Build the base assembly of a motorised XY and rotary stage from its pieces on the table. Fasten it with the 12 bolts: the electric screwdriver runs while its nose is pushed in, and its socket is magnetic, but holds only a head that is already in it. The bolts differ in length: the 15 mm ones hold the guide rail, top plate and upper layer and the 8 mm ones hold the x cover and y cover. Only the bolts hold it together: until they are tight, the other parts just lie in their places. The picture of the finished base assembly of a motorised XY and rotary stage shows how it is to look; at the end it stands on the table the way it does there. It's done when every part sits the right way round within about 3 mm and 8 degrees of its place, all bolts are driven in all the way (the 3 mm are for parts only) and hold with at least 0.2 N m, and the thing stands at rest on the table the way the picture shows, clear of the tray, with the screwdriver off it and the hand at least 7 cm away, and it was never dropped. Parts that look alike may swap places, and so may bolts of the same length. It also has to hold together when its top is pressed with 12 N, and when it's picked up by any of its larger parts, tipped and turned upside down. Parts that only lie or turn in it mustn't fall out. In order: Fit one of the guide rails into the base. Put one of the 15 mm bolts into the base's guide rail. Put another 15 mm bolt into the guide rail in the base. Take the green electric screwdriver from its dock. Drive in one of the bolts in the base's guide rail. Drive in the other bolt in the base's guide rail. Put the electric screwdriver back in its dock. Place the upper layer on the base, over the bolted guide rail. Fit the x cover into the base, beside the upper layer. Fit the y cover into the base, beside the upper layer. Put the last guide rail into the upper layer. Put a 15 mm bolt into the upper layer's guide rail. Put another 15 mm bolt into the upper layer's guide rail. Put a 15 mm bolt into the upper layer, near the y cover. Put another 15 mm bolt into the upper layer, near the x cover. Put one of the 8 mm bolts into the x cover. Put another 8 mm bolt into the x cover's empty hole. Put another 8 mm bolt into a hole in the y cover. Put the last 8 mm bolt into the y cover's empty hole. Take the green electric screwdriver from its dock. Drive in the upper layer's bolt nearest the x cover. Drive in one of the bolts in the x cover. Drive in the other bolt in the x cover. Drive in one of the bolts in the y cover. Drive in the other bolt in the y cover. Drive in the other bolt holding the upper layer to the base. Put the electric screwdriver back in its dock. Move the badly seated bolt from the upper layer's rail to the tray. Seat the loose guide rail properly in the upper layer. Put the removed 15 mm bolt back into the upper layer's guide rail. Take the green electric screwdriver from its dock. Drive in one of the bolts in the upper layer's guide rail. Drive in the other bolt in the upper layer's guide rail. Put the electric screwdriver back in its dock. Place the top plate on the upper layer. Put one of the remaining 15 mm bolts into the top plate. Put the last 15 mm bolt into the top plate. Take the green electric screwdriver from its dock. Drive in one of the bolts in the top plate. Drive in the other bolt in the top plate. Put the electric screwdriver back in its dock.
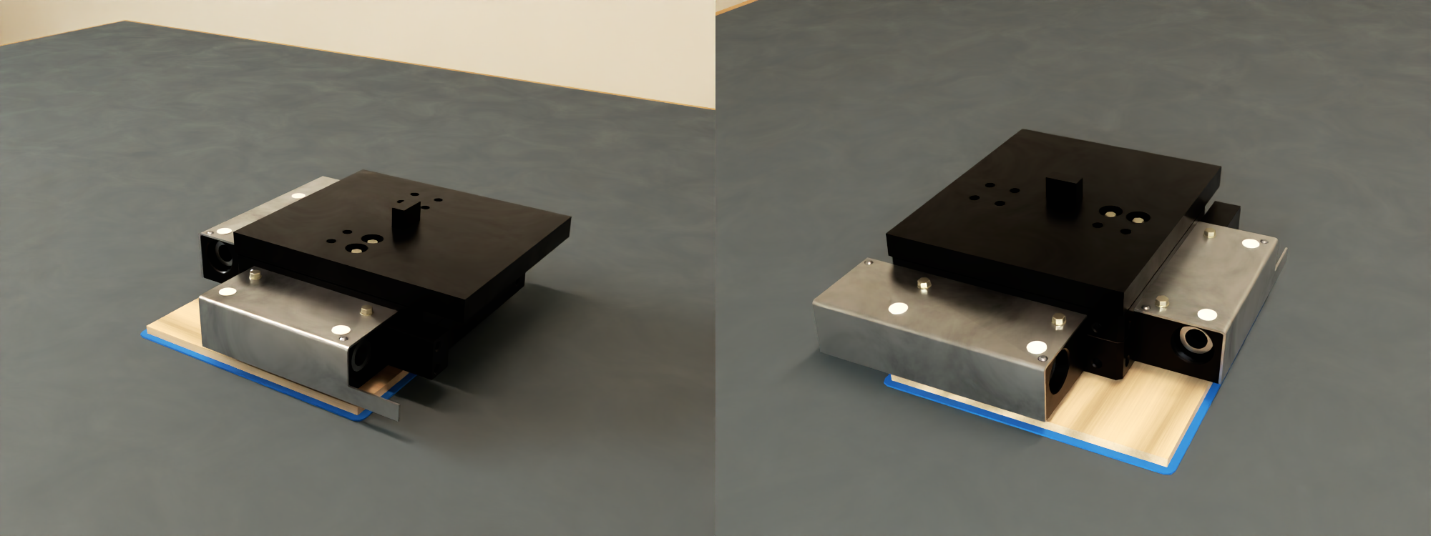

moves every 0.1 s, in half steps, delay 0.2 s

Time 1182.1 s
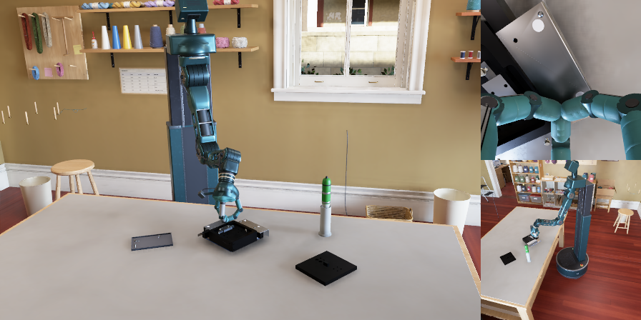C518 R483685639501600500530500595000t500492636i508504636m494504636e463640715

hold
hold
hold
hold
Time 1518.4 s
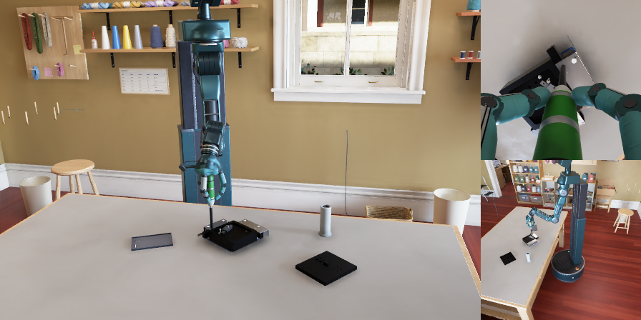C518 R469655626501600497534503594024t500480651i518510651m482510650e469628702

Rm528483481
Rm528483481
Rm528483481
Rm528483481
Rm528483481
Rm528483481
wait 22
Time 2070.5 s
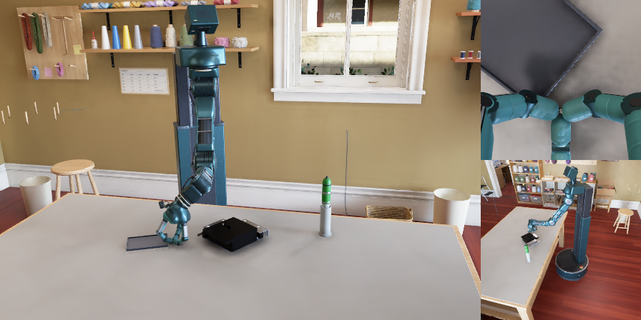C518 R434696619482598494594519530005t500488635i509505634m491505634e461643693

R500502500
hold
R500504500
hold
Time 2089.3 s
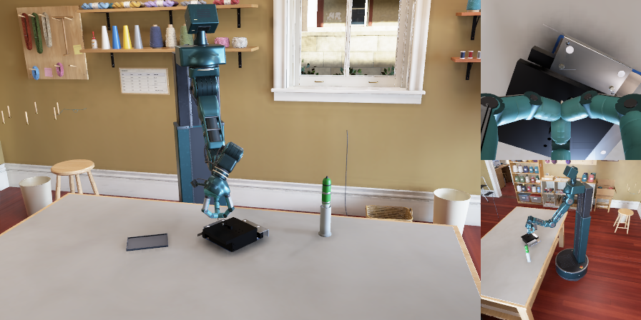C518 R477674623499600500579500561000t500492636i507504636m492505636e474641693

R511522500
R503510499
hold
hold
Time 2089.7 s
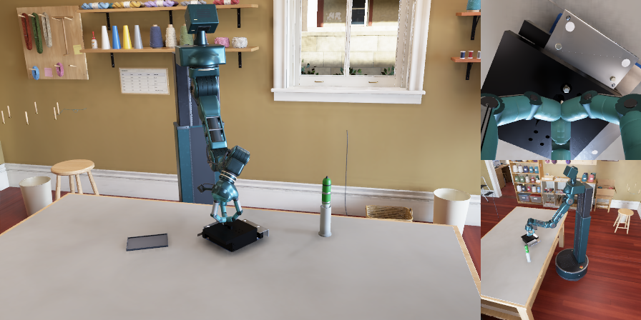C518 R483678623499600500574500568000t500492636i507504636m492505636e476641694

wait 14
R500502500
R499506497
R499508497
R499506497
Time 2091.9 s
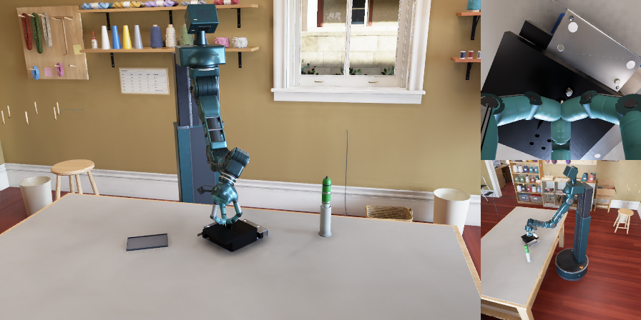C518 R482679622499600500574500567000t500492636i507504636m492505636e476641694

hold
R500502500
R500504500
R500506500
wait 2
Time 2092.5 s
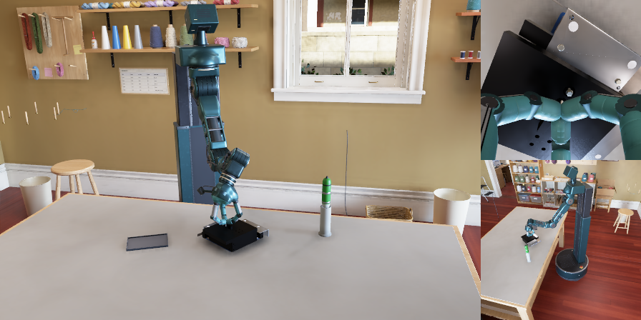C518 R482680622499600500574500567000t500492636i507504636m492505636e476641694

hold
hold
hold
hold
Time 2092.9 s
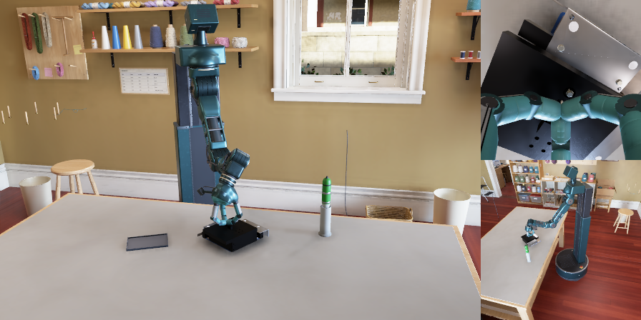C518 R482680622499600500574500567000t500492636i507504636m492505636e476641694

R500502500
hold
hold
hold
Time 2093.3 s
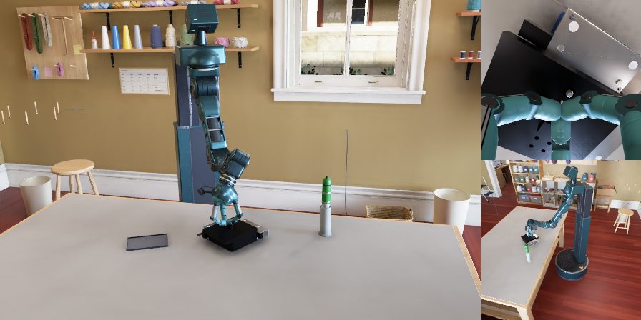C518 R482680622499600500574500567000t500492636i507504636m492505636e476641694

hold
hold
hold
R500502500
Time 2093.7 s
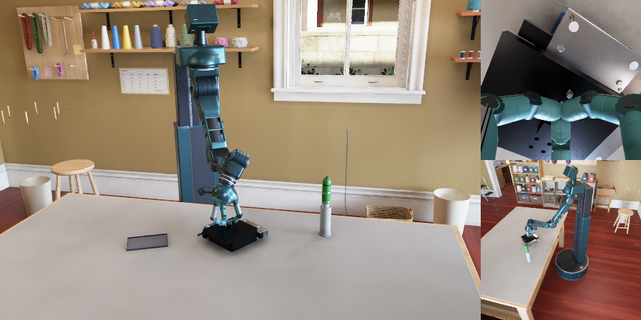C518 R482681622499600500574500567000t500492636i507504636m492505636e476641694

R500504500
hold
hold
hold
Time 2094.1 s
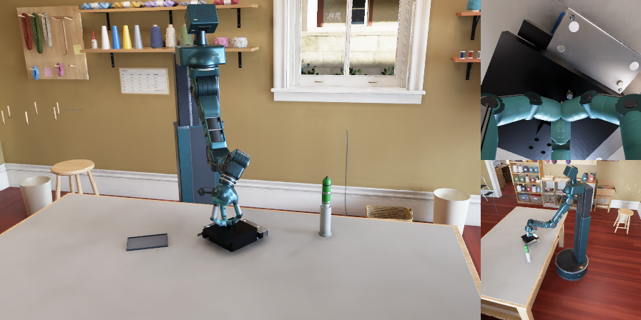C518 R482681622499600500574500567000t500492636i507504636m492505636e476641694

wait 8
Rt500500499i499500500
Rt500499500i501500500
Rt500499500i501501500m499501500
Rt500498500i502501500m498501500
hold
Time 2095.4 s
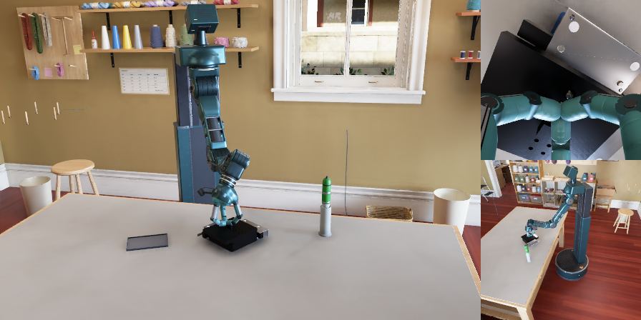C518 R482681622499600500574500567001t500491636i507504636m492505636e476641694

hold
Ri501501500
hold
hold
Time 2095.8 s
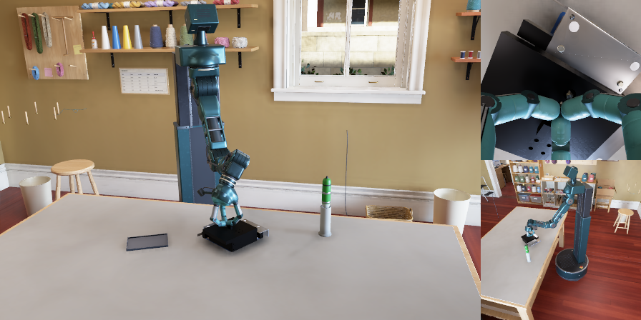C518 R482681622499600500574500567004t500489636i509505636m490506636e476641694

R502500501
R501500503
R499500502t500499501i500500501
hold
Rt500498500i502501500m499501500
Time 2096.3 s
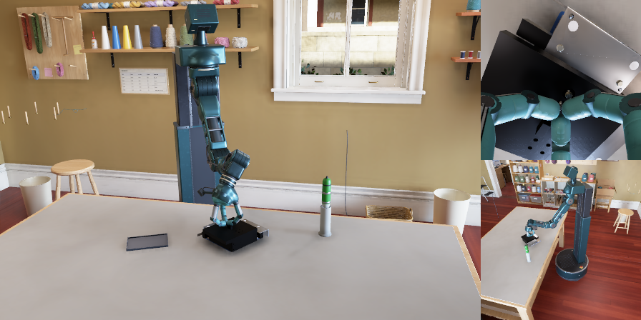C518 R483681622499600500574500567005t500489636i509505636m490506636e476641695

Rt500498500m498501500
Rt500498500i502501500
hold
Rt500499500i501501500
R500496500
R500494500t500499500i502501500m499501500
R500490500t500498500m498501500
R500488500
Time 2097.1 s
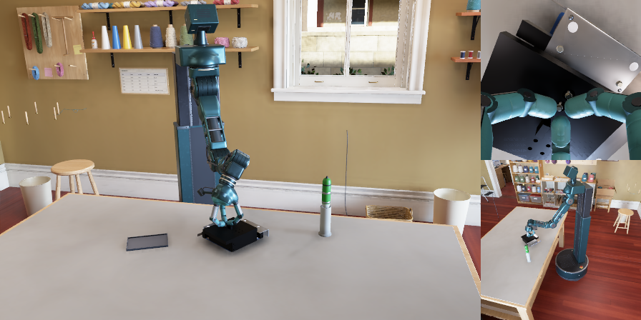C518 R482681622499600500574500567011t500486637i512507636m488507636e476642695

R500486500t500496500i503502500m497502500
R500486500t500497500
hold
hold
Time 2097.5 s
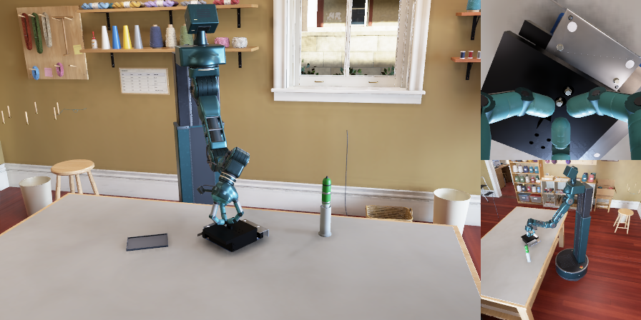C518 R482679623499600500574500567015t500484637i514508636m486508636e476641694

hold
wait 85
R500492500
R500476500
R500464500
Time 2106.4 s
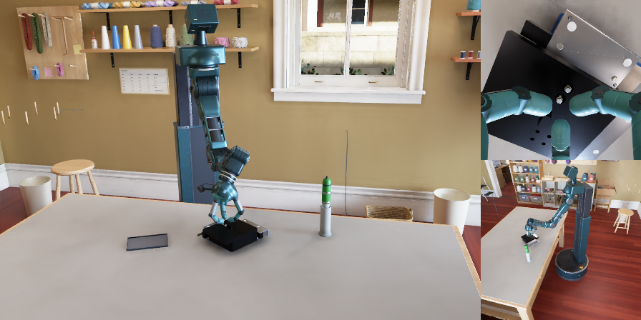C518 R482678622499600500574500567020t500482637i516509636m484509636e476641694

R500462500
R500470500
R500482500
R500494500
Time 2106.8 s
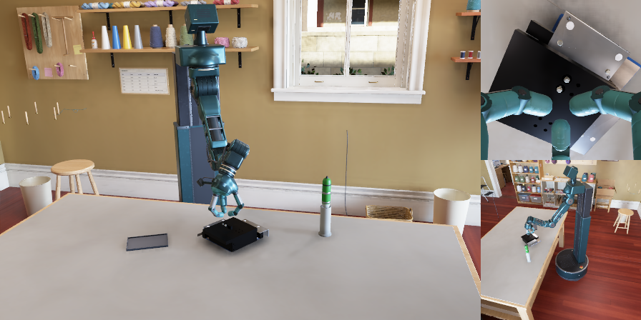C518 R482671622500600500574500568020t500482637i516509636m484509636e477640692

hold
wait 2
Rt500496504i504502504m496502504
Rt500479514i518510514m482510514
Rt500459518i539522518m461522518
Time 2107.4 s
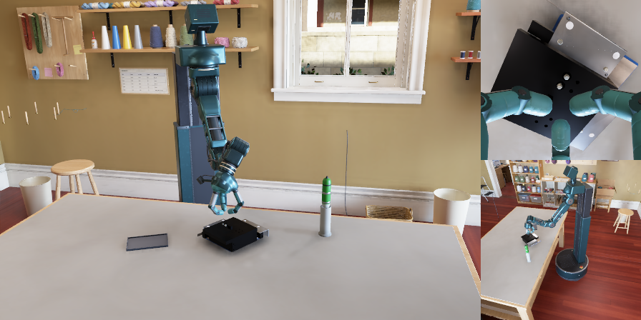C518 R482669622499600500574500567020t500482637i516509637m484509637e477639691

Rt500448511i547527511m452528511
Rt500460502i540523502m460523502
Rt500474497
hold
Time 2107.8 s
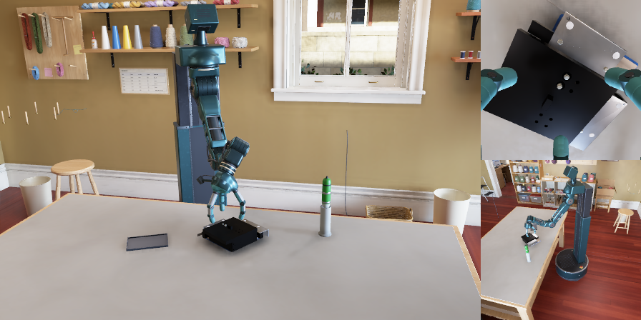C518 R482669622499600500574500567117t500433655i558533655m442534655e477639691

hold
hold
hold
hold
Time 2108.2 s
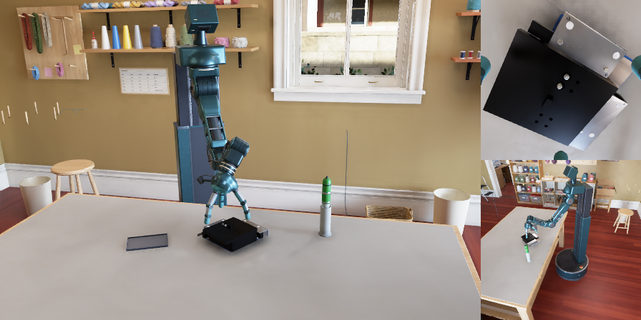C518 R482669622499600500574500567148t500416652i573542653m427542653e477639691

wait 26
R508496503500496500500t500506500i496497499m504498499
R525488509500490500500
R547480517500482500500t500509500i492496500m507496500
R570472524500472500500t500507500i497498500m504498500
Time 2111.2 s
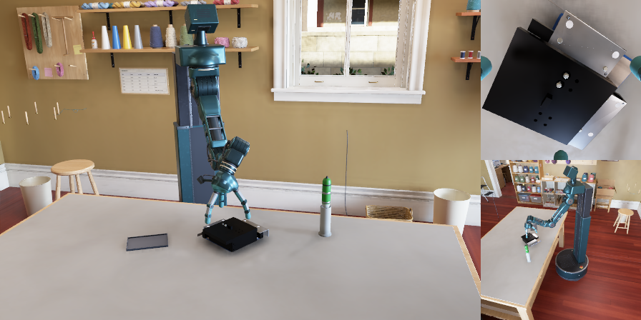C518 R483669623499600500573500569145t500419652i570541653m430541653e477639691

R585464530500466500500t500506502i491495503m510494503
R592460532500462500500t500515503i477487503m523487503
R595460531501462498500t500517502i474485502m526485502
R596460527503460499500t500526500i466480497m533481497
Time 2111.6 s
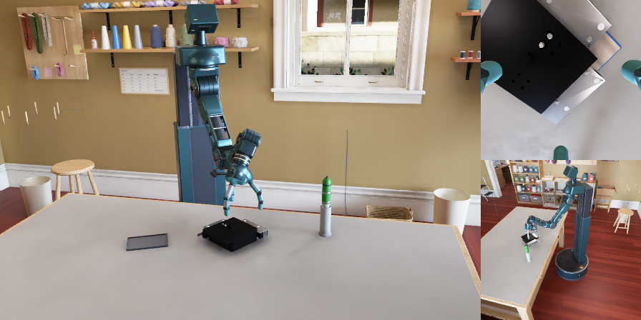C518 R498663628499600500557501582127t500428654i562536654m438536654e483639693

R596460523502460501500t500518498i479488496m521488496
R595460520500462500500t500529492i472484487m528484487
R596460517501462498500t500522493i483490491m517490491
R598460511501462498500t500501500i509505502m491505502
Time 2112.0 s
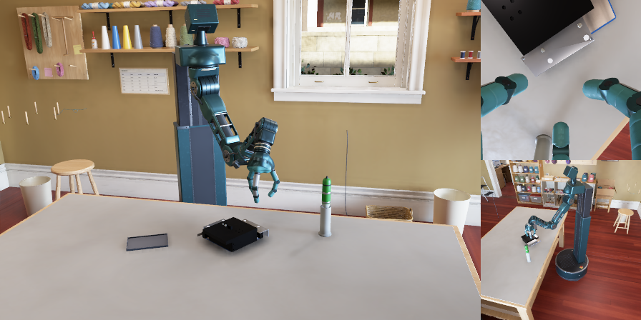C518 R518655633499600500532500595055t500456654i528516652m472516652e492635694

R597462507501462498500t500485504i522513507m478513507
R597462500501462498500t500483503i523513506m477513506
R599462496501460498500
R598460492500460500500t500496500
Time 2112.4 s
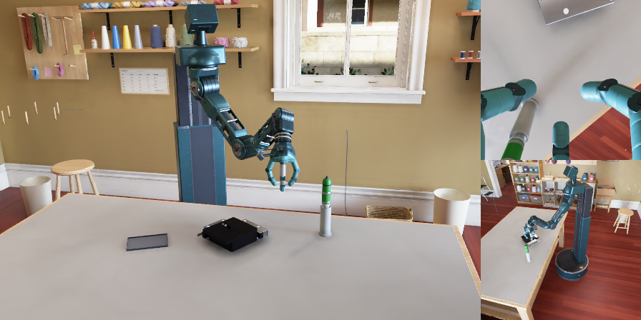C518 R538647635499600500506500600058t500460652i532518652m468518652e503628693

R599460488498462499500
R599458484499462497500
R596466481499462497500
R589486480501464498500
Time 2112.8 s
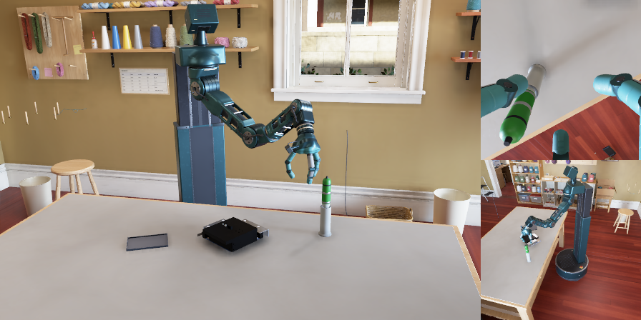C518 R558639634499600500478499598075t500454652i540523653m460523653e513615691

R570518487501472498500
R538556494
R511582498499496497500
R500594500
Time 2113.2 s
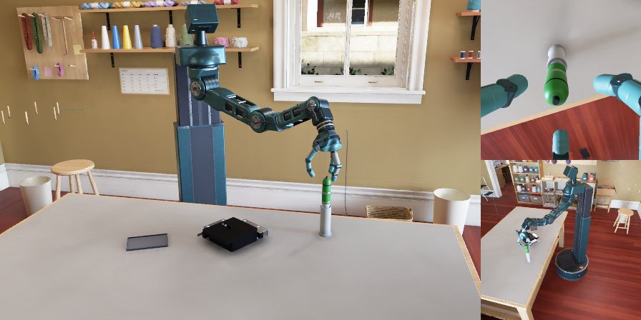C518 R575638631499600501457498590075t500454653i540523653m460523653e520599688

R499582497499500497500
R498564499
R498540499
R500518500
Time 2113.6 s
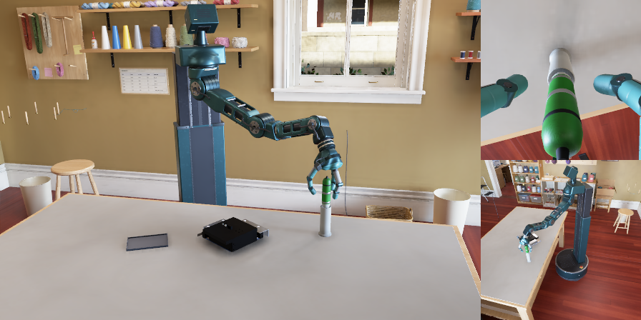C518 R575655631499600501456499590075t500454653i540523653m460523653e519605690

hold
hold
hold
hold
hold
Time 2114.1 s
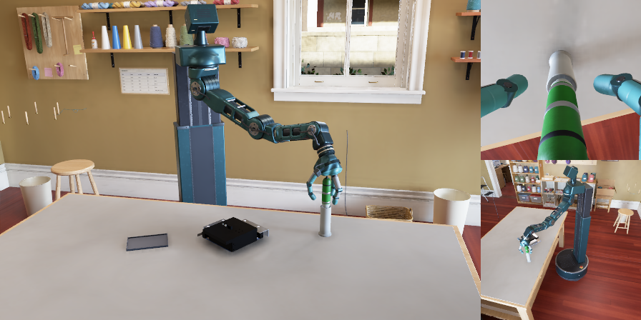C518 R575659631500600500456500590075t500454653i540523653m460523653e519606690

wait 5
R498502499t500503500i497498500m503498500
R498508499t500504499i495497499m505497499
R498516499t500511498i486492497m514492497
R498520499t500520495i476486492m524486492
R498518499t500528491i468481485m532481485
R500510500t500525491i472484486m528484486
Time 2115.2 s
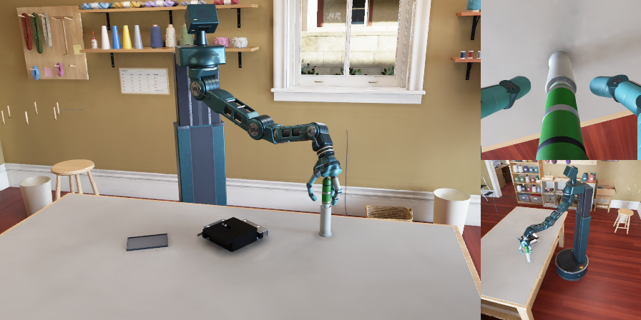C518 R575660631500600501456499590063t500459652i534520652m466520652e518607690

Rt500489505i514508507m486508507
Rt500484506i517510508m483510508
Rt500488506i514508507m485508507
R501502498t500499502i503502502m496502502
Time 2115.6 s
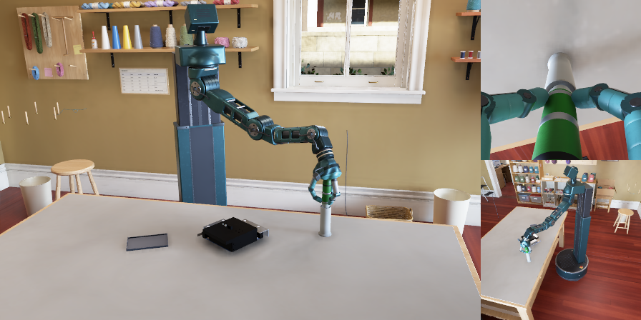C518 R575662631500600500456500590027t500477648i519511647m482510647e518607690

Ri496498499m503498499
Rt500504499m504497499
Rt500505499i495497499m504497499
Rt500510500i492495500m508495500
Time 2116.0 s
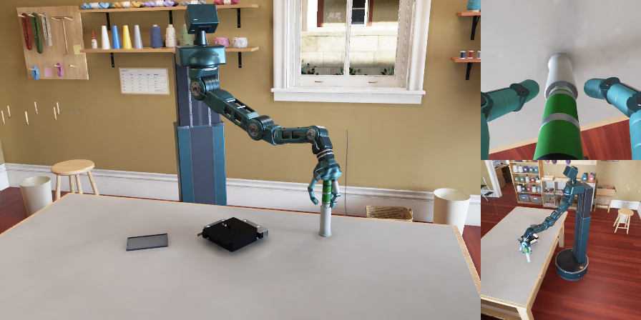C518 R575663630500600500456500590052t500467653i530517654m470517653e518607690

Rt500513500i489494500m511494500
Rt500512500i489494500m511494500
Rt500504499i494497499m505497499
Rt500504498i497498498
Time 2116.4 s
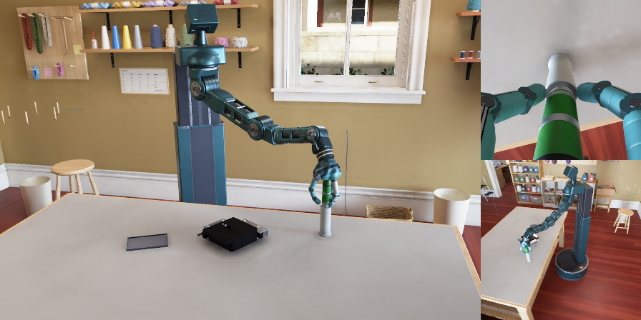C518 R575663630500600500456500590033t500477653i522513653m478513653e518607690

Rt500514493i485491491m514492492
Rt500523489i474485484m525486485
Rt500529483i467481476m532481477
Rt500529484
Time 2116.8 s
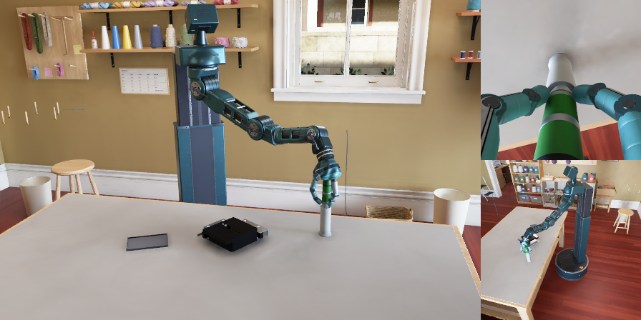C518 R575663630500600500456500590026t500479653i519511653m481511652e518607690

hold
Rt500528484
hold
hold
Rm531482478
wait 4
Ri468481477
Ri468481477
Ri468481477
Ri468481477
Ri468481477
Ri468480477
Ri468480477
Ri468480477
Ri468480477
Ri468480477
Ri468480477
Ri468480477
Ri468480477
Ri468480477
Ri468480477
Ri468480477
Ri468480477
Ri468480477
Ri468480477
Ri468480477
Ri468480477
Ri468480477
Ri468480477
Ri468480477
Ri468480477
Ri468480477
Ri468480477
Ri468480477
Ri468480477
Ri468480477
Ri468480477
Ri468480477
Ri468480477
Ri468480477
Ri468479477
Ri468479477
Ri468479477
Ri468479477
Ri468479477
Ri468479477
Ri468479477
Ri468479477
Ri468479477
Ri468479477
Ri468479477
Ri469479477
Ri469479477
Ri469479477
Ri469479477
R499488502i469479477
R499470502i469479477
R500450500i469479477
R501436498i469479477
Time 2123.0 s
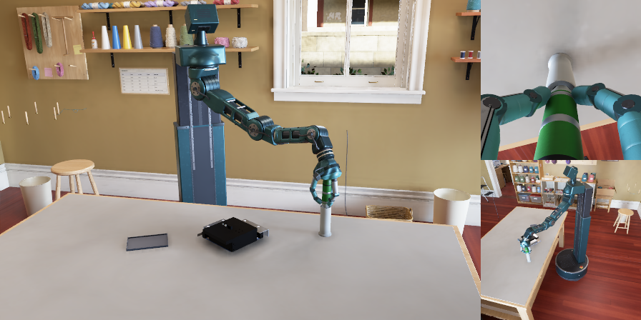C518 R575662631500600501456499590024t500480653i518511652m483510652e518607691

R501420498i469479477
R500404500i469479477
R496392501500502500500i469479477
R487394502500504500500i469479477
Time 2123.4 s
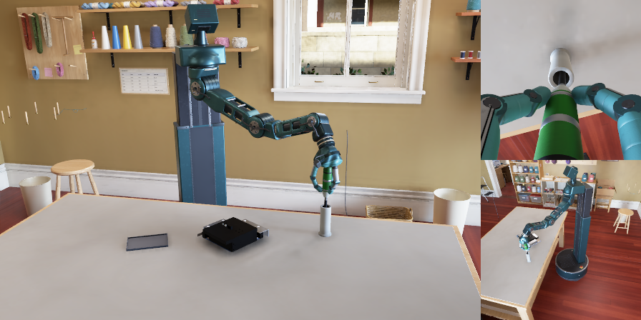C518 R575648630500600500456500590024t500480653i518511652m483510652e519604690

R454424499500510500500i469479477
R417462494500520500500i469479477
R391498491502528501500i469479477
R388510493502530501500i469479477
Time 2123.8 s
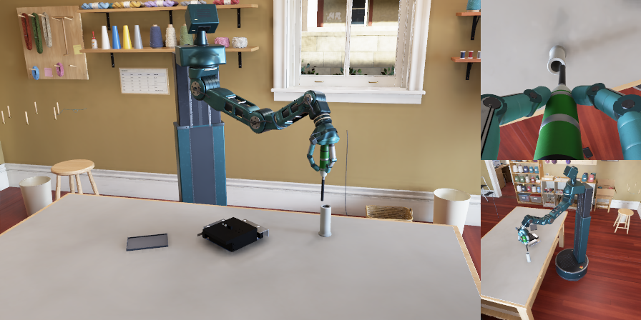C518 R569630630500600500461500592024t500480653i518511652m483510652e520599688

R387514495501528503500i469479477
R387512496501528503500i469479477
R385510496501528503500i469479477
R386512494502530501500i469478477
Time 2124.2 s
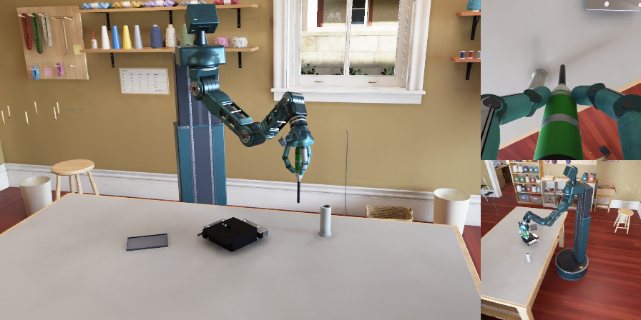C518 R547632629500600500480500598024t500480653i518511652m483510652e510613686

R384512493502530501500i469478477
R384512493499530502500i469478477
R386512494499528502500i469478477
R387514495501528503500i469478476
